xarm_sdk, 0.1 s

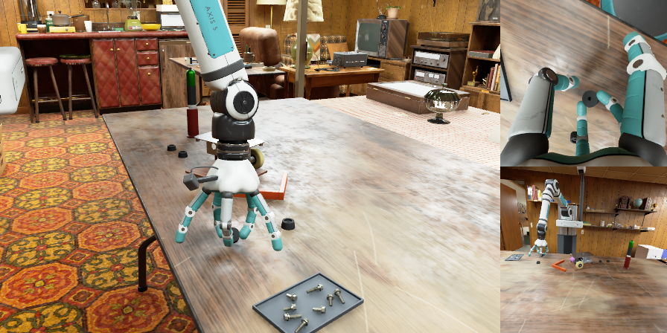R 489 -180 31, -10 -14 -99, 50 85 -17, 41, tips 0 -25 144, 89 -29 145, 20 22 145, -20 22 145, -90 -29 145. Base. Camera 230 -858 437, 38 86 -35, 92 -40 0
arm.set_servo_cartesian([489.1, -179.8, 30.7, -170.1, -0.5, 149.2])
arm.set_gripper_position(219)
arm.move_thumb(0.0, -24.9, 143.6)
arm.move_index(89.4, -28.9, 144.7)
arm.move_middle(20.2, 22.4, 145.4)
arm.move_ring(-20.3, 22.1, 145.1)
arm.move_little(-89.6, -29.0, 145.1)
base.move(0.0, 0.0, 0.0)

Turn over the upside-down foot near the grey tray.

arm.set_servo_cartesian([488.4, -180.5, 27.1, -177.9, -0.3, 149.3])
arm.set_gripper_position(139)
arm.move_thumb(0.0, -24.8, 143.6)
arm.move_index(89.9, -29.0, 144.5)
arm.move_middle(15.5, 21.3, 144.4)
arm.move_ring(-15.6, 20.9, 143.8)
arm.move_little(-89.7, -28.9, 145.1)
